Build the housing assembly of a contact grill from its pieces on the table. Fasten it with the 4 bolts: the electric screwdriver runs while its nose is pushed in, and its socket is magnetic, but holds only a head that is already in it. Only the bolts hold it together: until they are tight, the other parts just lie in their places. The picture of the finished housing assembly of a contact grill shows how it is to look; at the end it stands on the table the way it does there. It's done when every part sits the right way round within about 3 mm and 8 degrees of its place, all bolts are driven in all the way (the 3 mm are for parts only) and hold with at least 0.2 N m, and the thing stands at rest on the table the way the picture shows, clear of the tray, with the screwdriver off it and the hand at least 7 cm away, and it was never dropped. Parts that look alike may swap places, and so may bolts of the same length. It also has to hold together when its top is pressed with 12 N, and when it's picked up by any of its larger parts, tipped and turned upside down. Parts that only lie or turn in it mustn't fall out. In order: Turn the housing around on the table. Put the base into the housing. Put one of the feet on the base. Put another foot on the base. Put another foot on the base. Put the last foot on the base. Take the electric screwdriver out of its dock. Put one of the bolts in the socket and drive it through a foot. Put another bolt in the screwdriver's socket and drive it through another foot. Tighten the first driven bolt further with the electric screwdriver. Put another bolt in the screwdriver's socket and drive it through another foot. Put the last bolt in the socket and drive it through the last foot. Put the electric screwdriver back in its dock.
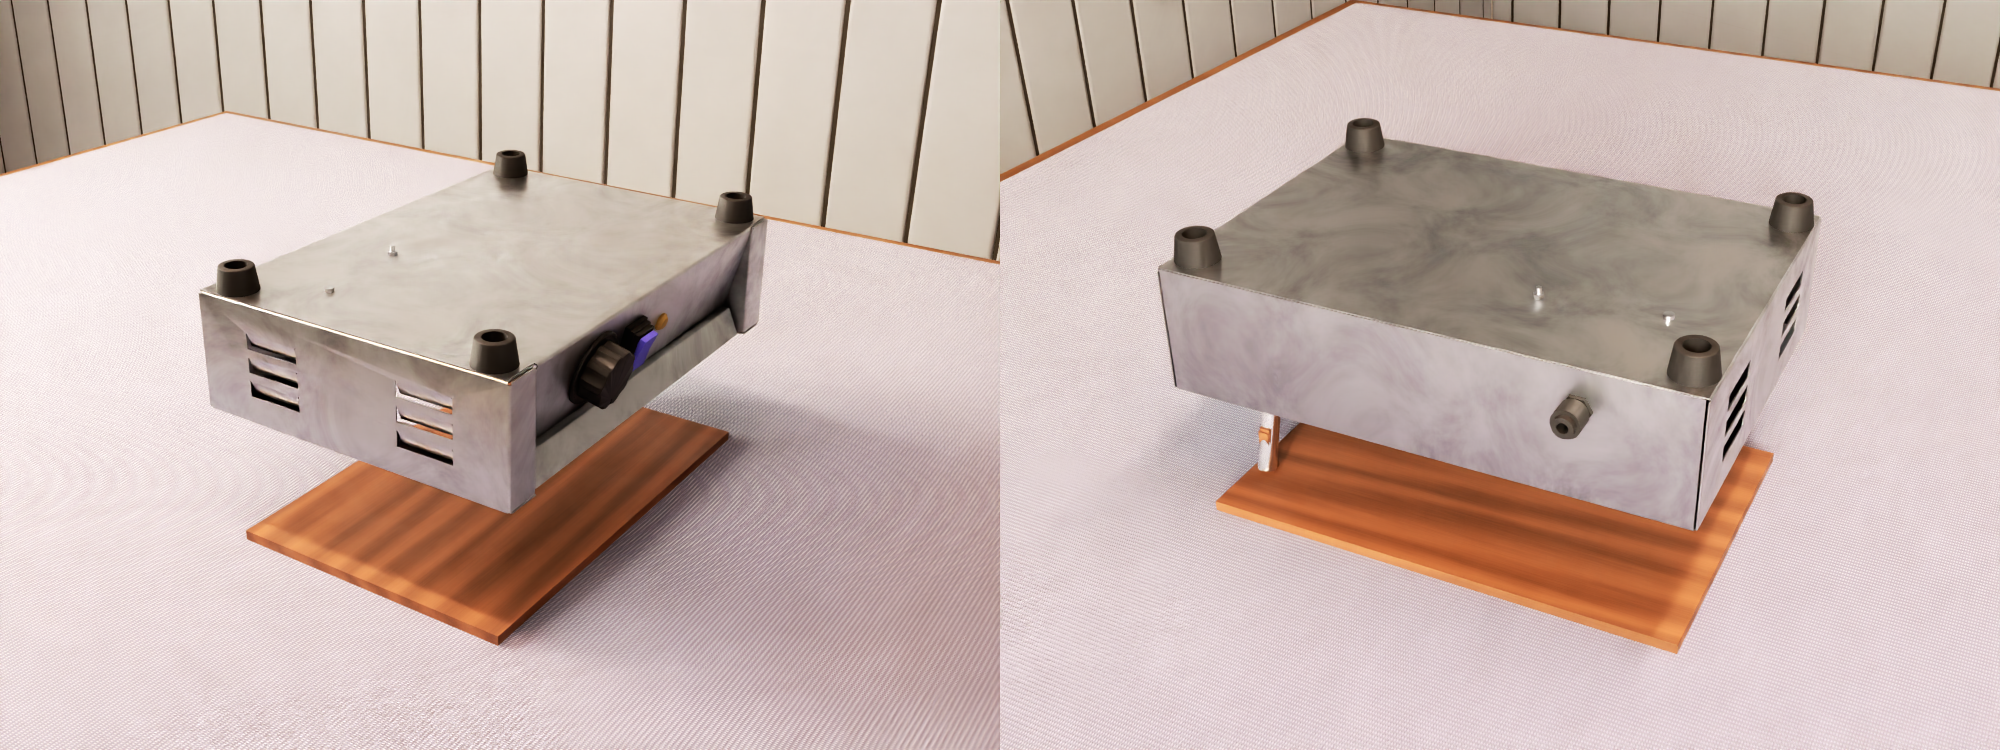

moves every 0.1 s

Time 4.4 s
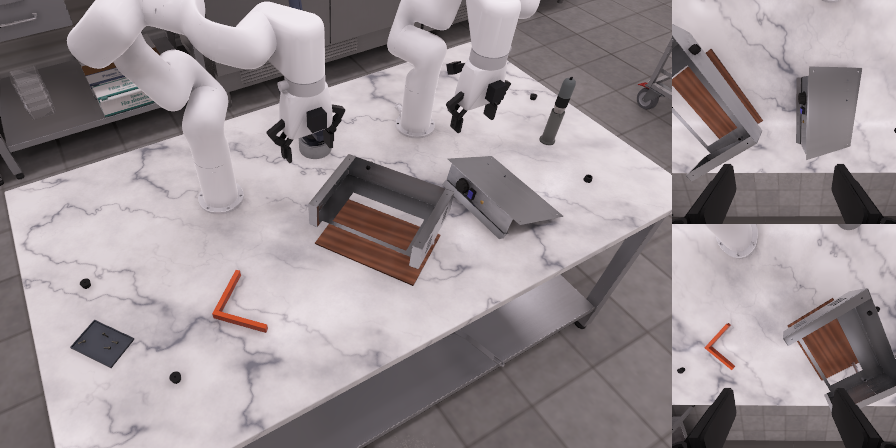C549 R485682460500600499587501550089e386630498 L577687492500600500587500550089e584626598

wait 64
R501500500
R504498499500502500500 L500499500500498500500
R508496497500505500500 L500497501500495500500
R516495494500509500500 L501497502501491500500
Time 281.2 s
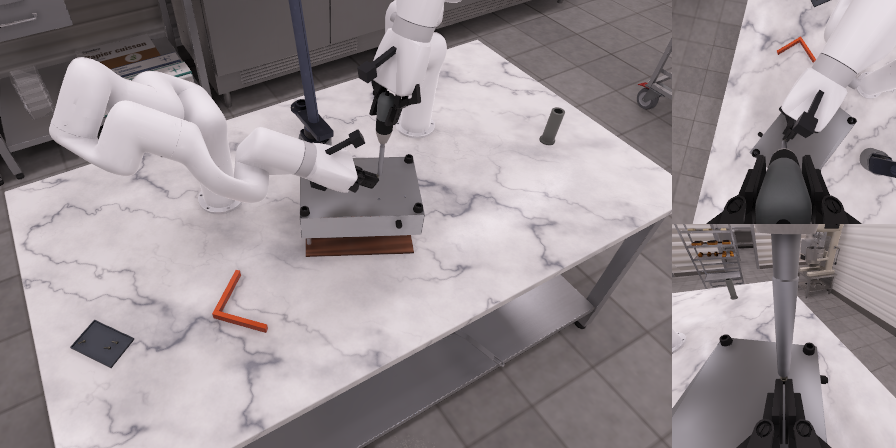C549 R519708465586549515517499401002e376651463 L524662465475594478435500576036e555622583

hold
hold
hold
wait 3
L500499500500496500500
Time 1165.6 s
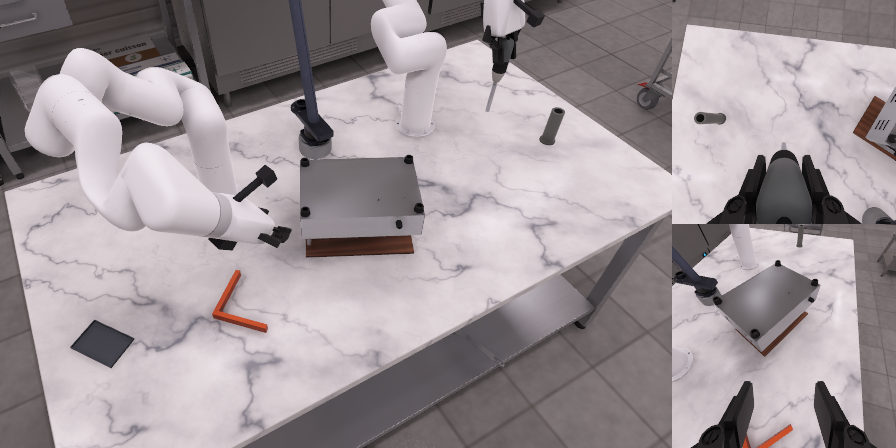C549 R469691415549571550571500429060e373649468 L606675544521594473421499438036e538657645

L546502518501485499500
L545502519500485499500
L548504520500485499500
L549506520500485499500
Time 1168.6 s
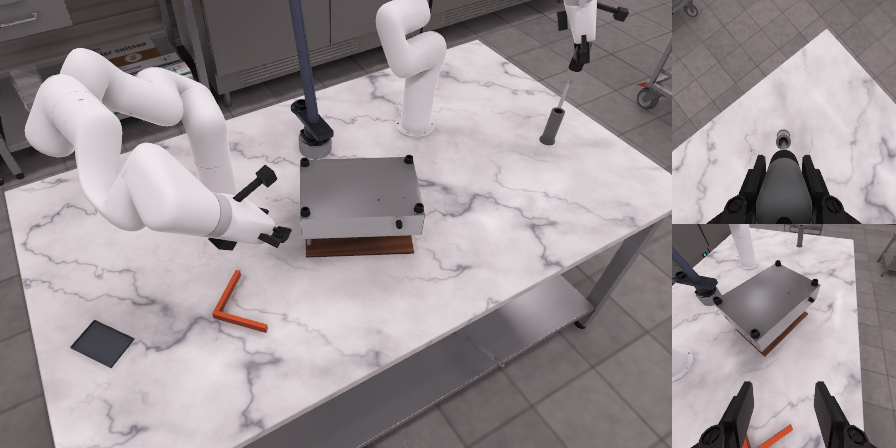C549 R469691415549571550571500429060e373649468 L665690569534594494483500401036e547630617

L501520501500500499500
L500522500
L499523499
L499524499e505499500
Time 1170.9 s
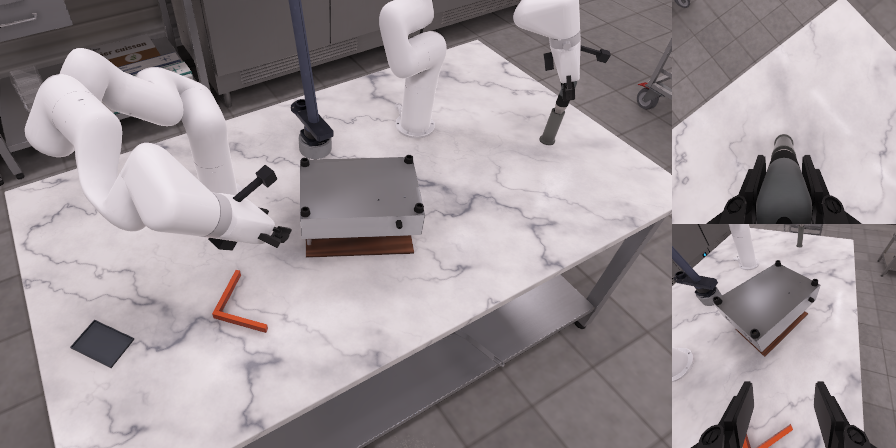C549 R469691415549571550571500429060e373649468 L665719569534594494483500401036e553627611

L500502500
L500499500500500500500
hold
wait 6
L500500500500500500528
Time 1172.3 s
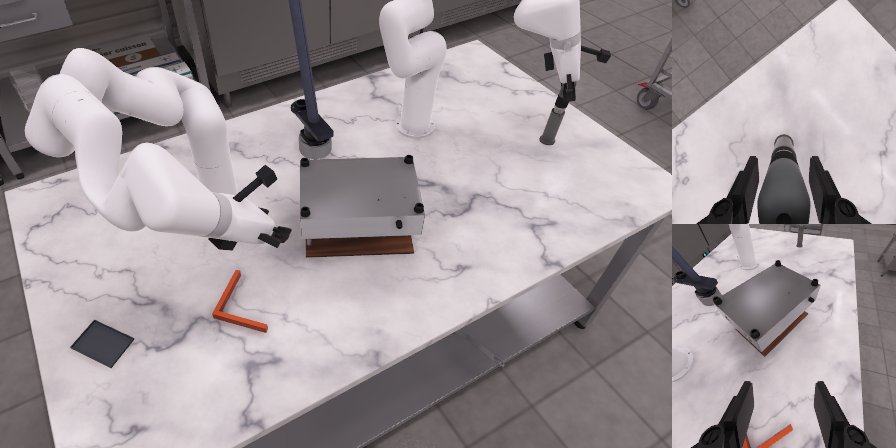C549 R469691415549571550571500429060e373649468 L665719569534594494483500401055e554627611

hold
hold
hold
L500498501
L500495501
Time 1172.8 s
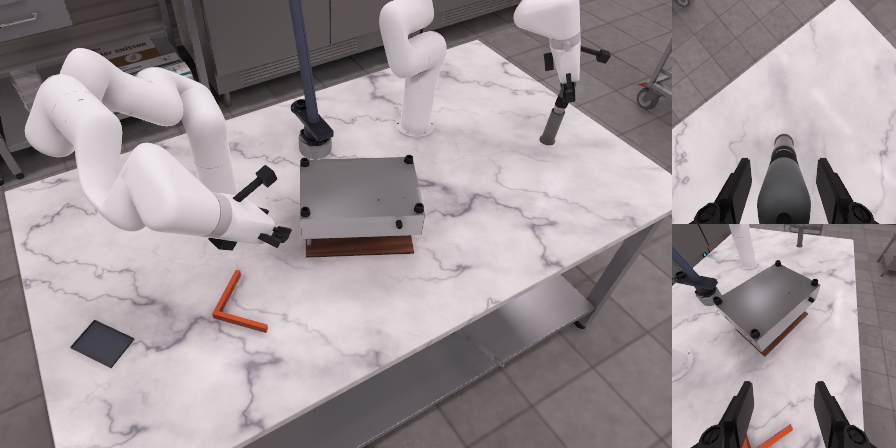C549 R469691415549571550571500429060e373649468 L665719569534594494483500401064e553627611

L501488500
L500482499
L501474499
L500469497
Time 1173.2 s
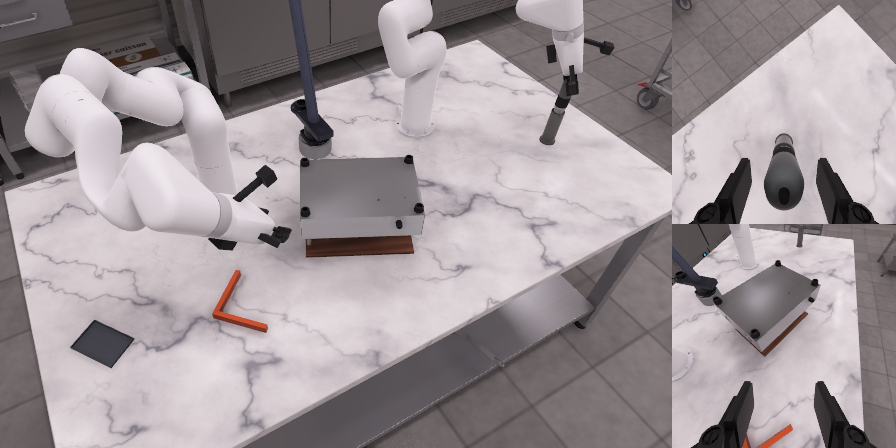C549 R469691415549571550571500429060e373649468 L665711569534594494483500401064e551628613

L500469497
L499472499500500500500
L500478501
L501486502
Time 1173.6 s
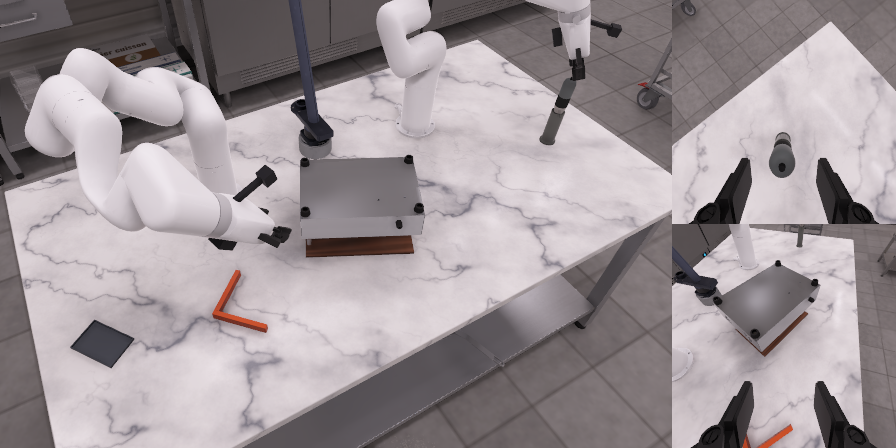C549 R469691415549571550571500429060e373649468 L665699569535594494483500401064e548630616

L500494500
hold
hold
L500500500
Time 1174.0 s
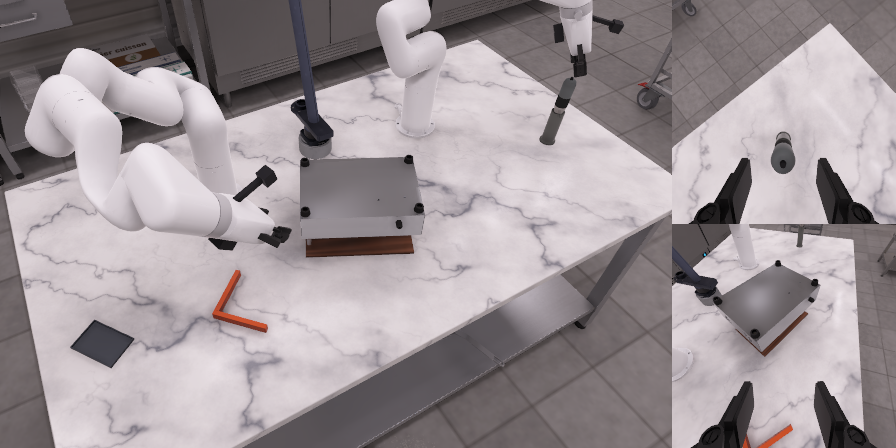C549 R469691415549571550571500429060e373649468 L665697569535594494483500401064e548630616

hold
hold
hold
hold
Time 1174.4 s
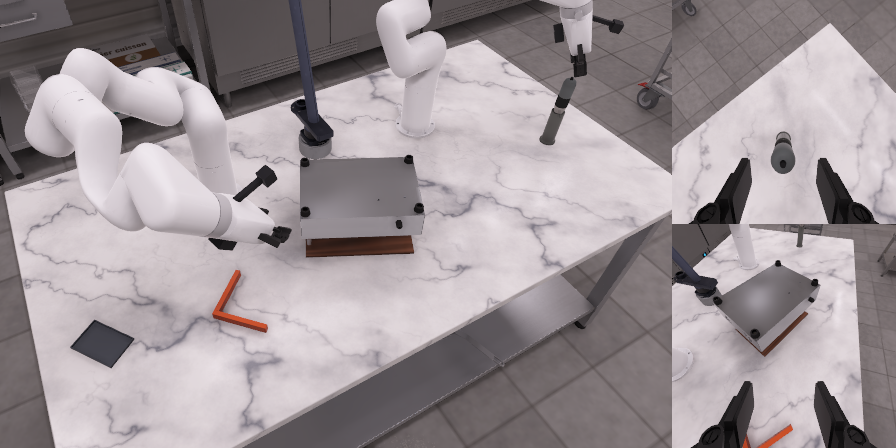C549 R469691415549571550571500429060e373649468 L665697569534594494483500401064e548630616

hold
hold
hold
hold
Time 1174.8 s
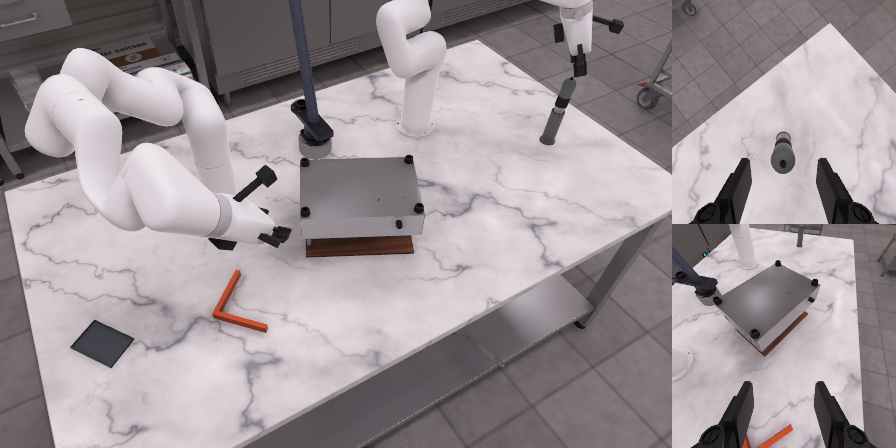C549 R469691415549571550571500429060e373649468 L665697569534594494483500401064e548630616

done
